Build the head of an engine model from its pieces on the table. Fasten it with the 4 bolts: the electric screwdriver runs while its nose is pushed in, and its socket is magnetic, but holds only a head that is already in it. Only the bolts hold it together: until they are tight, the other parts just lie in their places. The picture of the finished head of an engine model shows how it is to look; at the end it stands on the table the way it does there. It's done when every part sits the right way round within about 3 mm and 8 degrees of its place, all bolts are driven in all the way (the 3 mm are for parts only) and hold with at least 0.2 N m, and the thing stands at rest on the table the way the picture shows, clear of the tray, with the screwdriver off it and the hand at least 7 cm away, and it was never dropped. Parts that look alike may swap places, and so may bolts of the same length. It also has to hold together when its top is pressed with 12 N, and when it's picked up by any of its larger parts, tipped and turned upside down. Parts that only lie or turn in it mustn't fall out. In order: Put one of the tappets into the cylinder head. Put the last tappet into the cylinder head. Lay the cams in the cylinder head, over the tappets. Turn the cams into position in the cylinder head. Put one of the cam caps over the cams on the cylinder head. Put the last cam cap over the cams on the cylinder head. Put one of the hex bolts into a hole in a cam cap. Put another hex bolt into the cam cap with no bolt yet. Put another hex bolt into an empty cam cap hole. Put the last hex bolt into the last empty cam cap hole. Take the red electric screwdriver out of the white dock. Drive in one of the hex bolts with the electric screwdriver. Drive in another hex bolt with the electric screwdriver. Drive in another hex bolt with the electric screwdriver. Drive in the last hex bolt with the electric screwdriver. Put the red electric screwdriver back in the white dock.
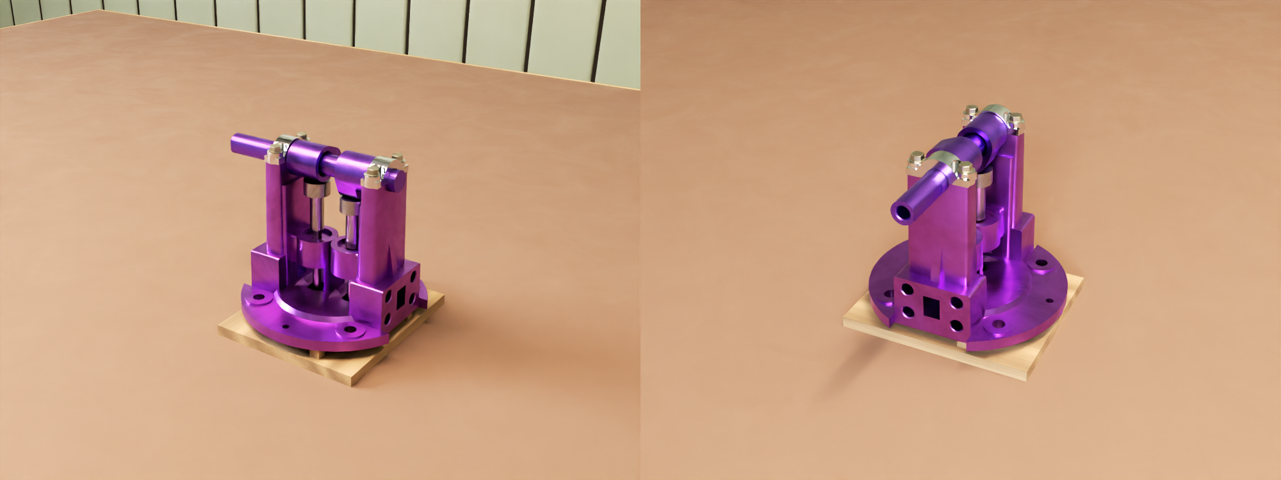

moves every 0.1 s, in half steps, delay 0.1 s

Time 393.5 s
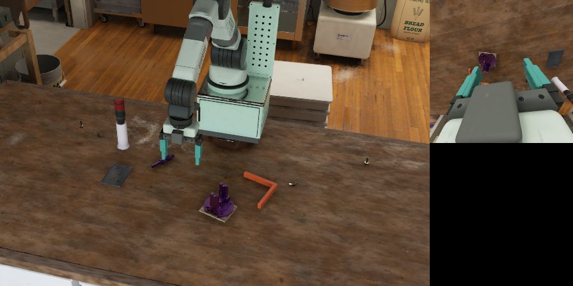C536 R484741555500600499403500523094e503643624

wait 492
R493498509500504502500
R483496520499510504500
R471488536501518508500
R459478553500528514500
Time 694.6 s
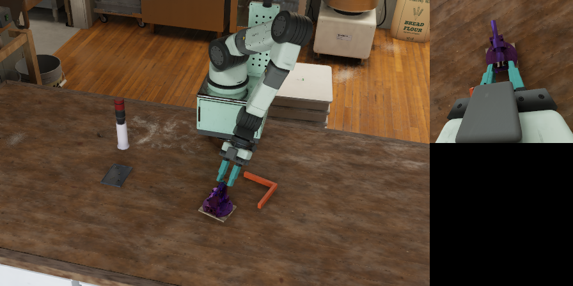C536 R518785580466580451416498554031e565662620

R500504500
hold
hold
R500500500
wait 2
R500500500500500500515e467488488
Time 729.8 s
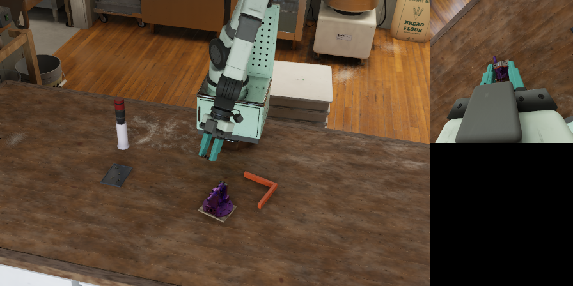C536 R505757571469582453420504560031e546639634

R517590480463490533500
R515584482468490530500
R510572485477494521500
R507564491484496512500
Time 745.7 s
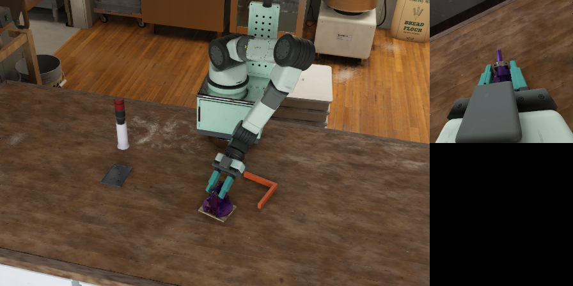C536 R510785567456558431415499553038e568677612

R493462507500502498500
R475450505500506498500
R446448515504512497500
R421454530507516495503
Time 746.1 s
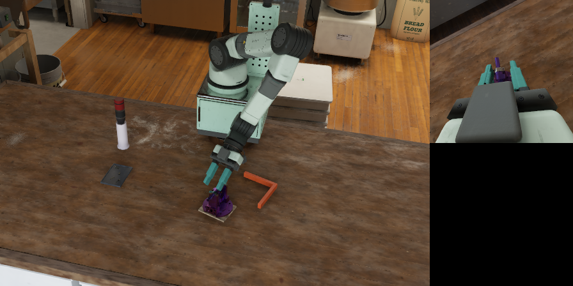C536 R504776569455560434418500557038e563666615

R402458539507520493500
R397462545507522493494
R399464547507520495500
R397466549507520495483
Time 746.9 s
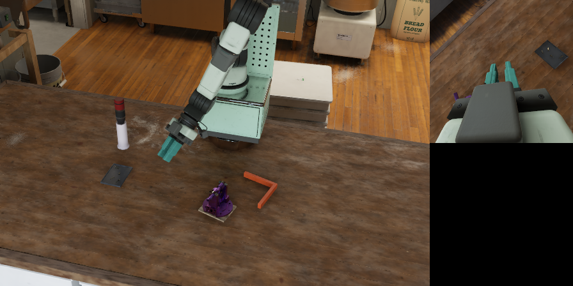C536 R461764588445570454437501577019e526649616

R401518547503516496500
R403526546503514496500
R410540542502510498500
R410554542502510500500
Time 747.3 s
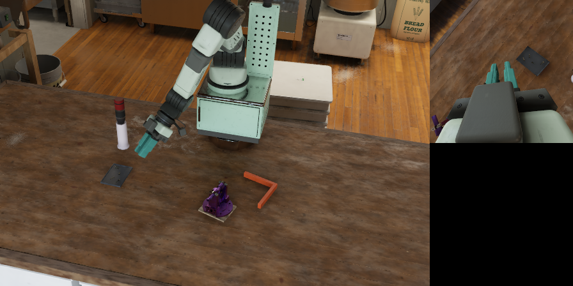C536 R440770597442572461445501583016e507654613

R418566537500508502500
R427572535500506502503
R428574537500506502500
R435568534500506502500
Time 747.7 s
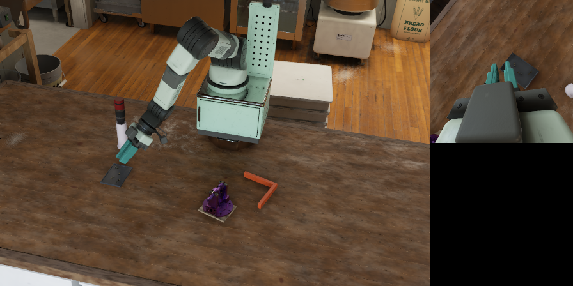C536 R424785605440571464449500586017e490670607

R448568527e448578485
R463566517500504500496
R481554508
R492540503
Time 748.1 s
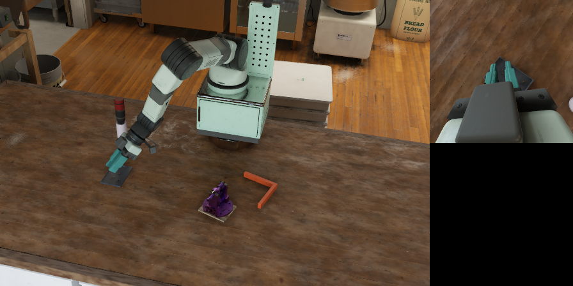C536 R415798609439571466451500587015e480685604

R498526500
R500514498
hold
hold
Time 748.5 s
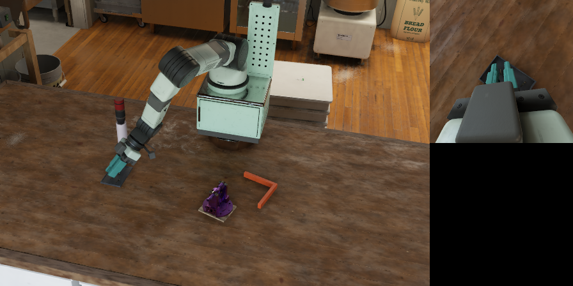C536 R415802609438571466451500587015e480688604

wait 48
R502506498
R505512495
R505512495
R503508496
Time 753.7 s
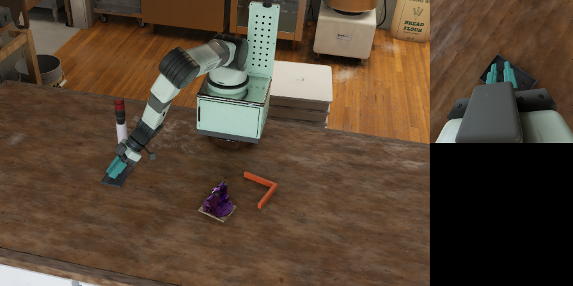C536 R416804609439571466452500587015e480690603

R502504498
hold
hold
hold
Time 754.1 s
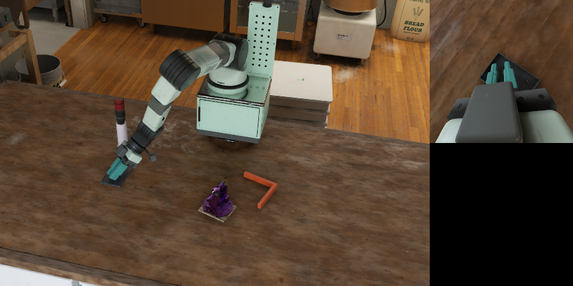C536 R416804608438571466451500587015e480690603

Re489492509
hold
hold
hold
R500500500500500502485
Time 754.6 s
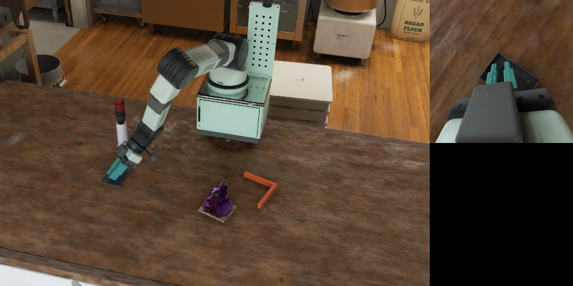C536 R416804608438571466451500587015e479690604

hold
R500500500
hold
hold
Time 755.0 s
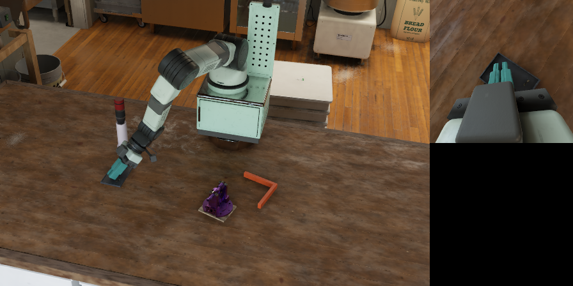C536 R416804608438571466452499587006e479690603

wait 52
R500498500
R500488500
R500474498500500498500
R513458492503504494500
R530446486505508491500
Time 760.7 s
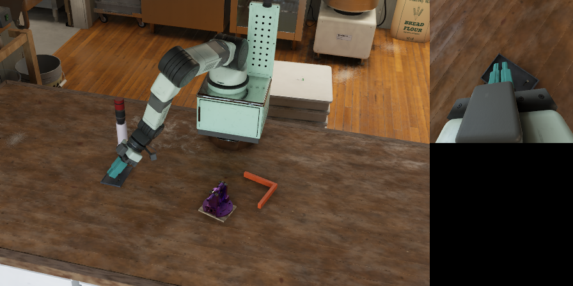C536 R416801608438571467452499588006e481683605

R554444473510512485500
R576446462513518478500
R587452453514522472500
R593458450514522468500
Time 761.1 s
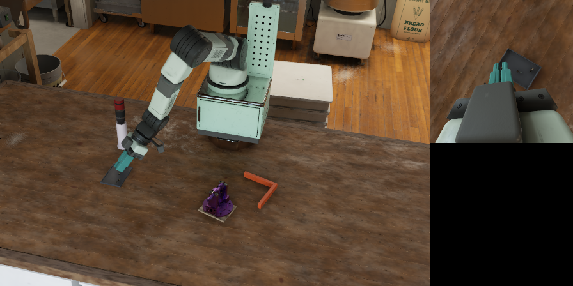C536 R429789602445581478461499592006e495665608

R597466451515520464500
R601474455515518460500
R605482456514516455500
R607488452513514451500
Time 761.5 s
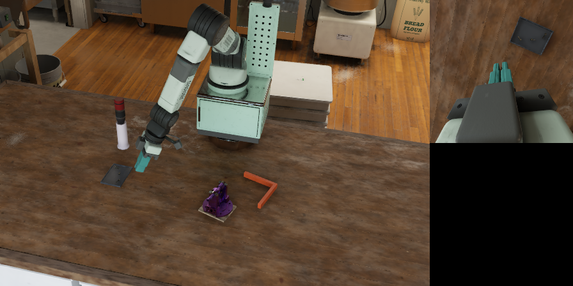C536 R450782592467594494474497597006e501654614

R612490446513512449500
R619488441511512445500
R619486441512508443500
R614486445510502439500
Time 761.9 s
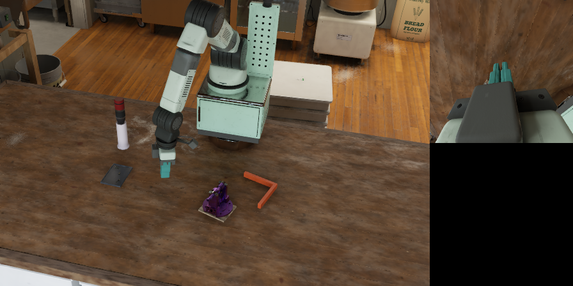C536 R474780581503600504482496598006e495654616

R610482448507498436500
R603480451504496440500
R586490457503496448500
R572506463504496456500
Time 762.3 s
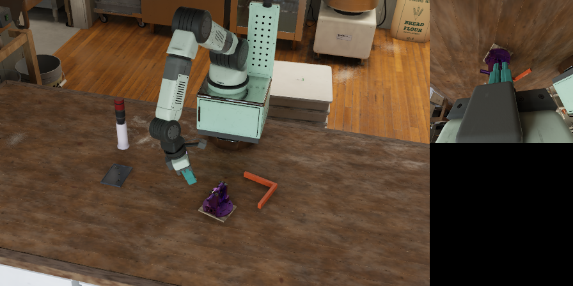C536 R497776571544589511478499598006e486662613

R539524477501498474500
R515534492499500490500
R502528498
R500514500
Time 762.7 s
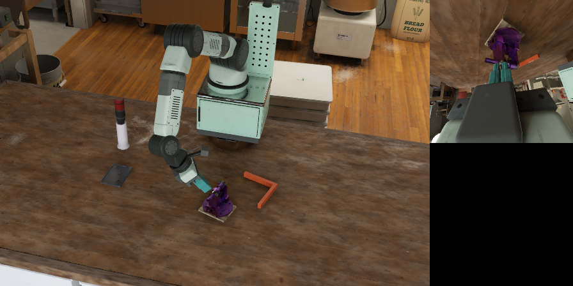C536 R504780567557581513477501597006e483670610

R500506500
hold
hold
hold
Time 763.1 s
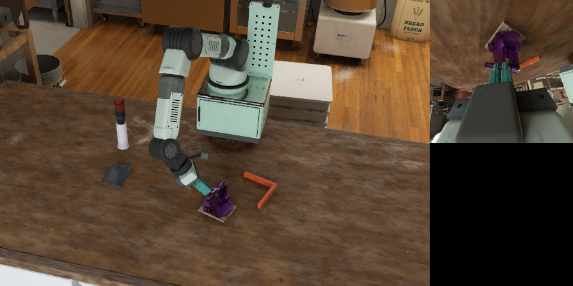C536 R504782567557581512477502597006e482671610

hold
hold
hold
hold
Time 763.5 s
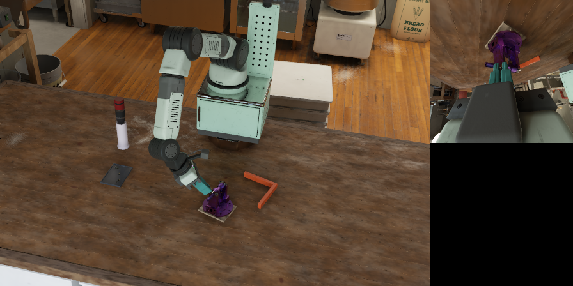C536 R504782567557581512477502597006e482671610

hold
hold
hold
hold
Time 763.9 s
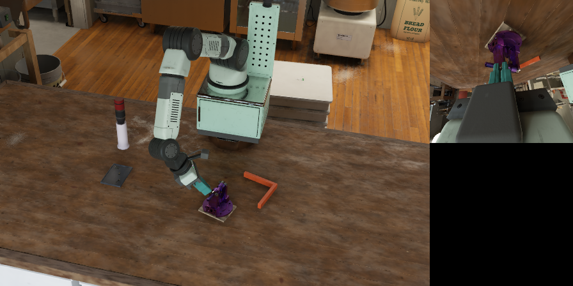C536 R504782567557581512477502597006e482671610

hold
hold
hold
hold
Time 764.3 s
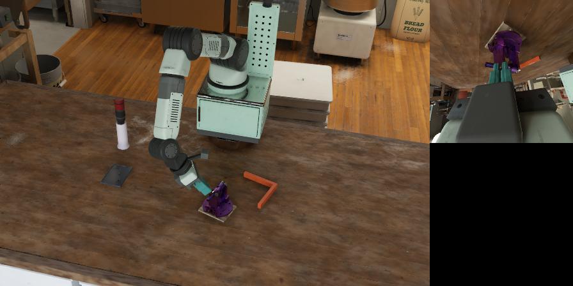C536 R504782567557581512477502597006e482671610

hold
hold
hold
hold
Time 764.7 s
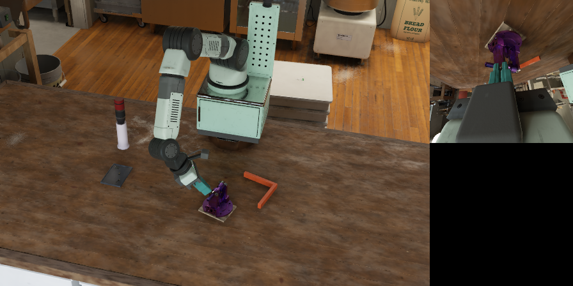C536 R504782567557581512477502597006e482671610

hold
hold
hold
hold
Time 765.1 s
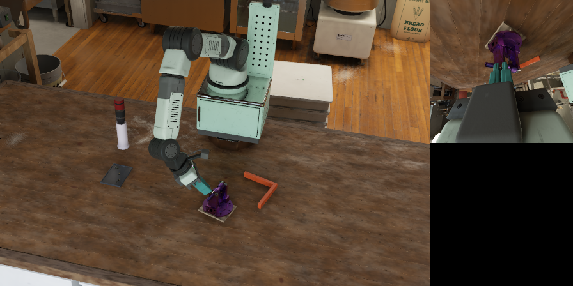C536 R504782567557581512477502597006e482671610

hold
hold
hold
hold
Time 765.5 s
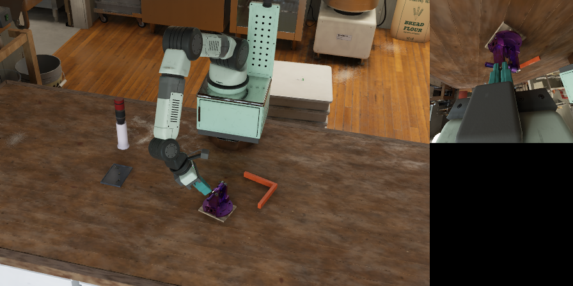C536 R504782567557581512477502597006e482671610

hold
hold
hold
hold
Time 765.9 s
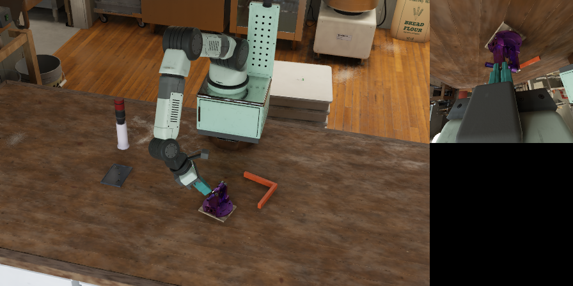C536 R504782567557581512477502597006e482671610

hold
hold
hold
hold
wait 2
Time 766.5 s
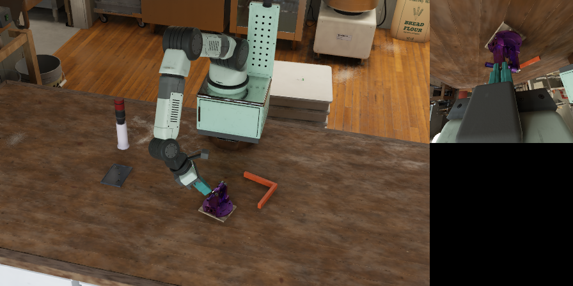C536 R504782567557581512477502597006e482671610

R502500500
R504500503
hold
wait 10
R500502500
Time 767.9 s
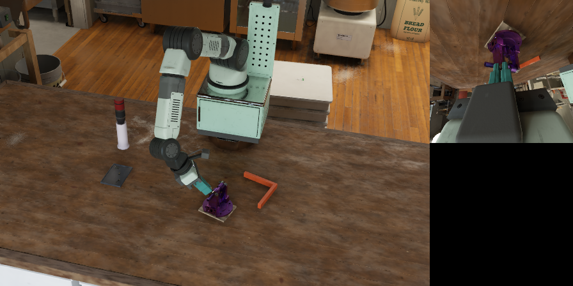C536 R504782567557581512477502597006e482671610

R500504500
R500506500
hold
R500504500
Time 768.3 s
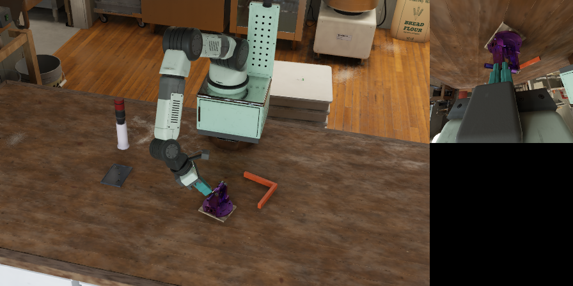C536 R504783567557581512477502597006e482672610

R500504500
R500504500
R500504500
R500504500
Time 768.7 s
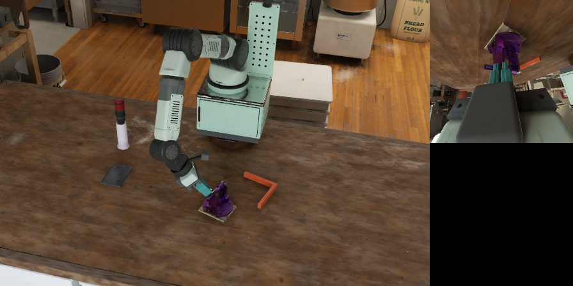C536 R504784567557581512477502597006e482672609

hold
R500502500
hold
hold
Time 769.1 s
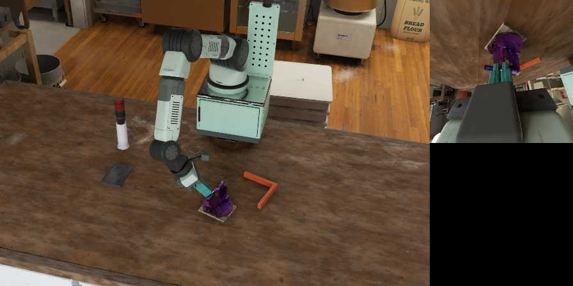C536 R505784567557581512477502597006e482672609

hold
hold
R500502500500500500514
R500502500500500500505
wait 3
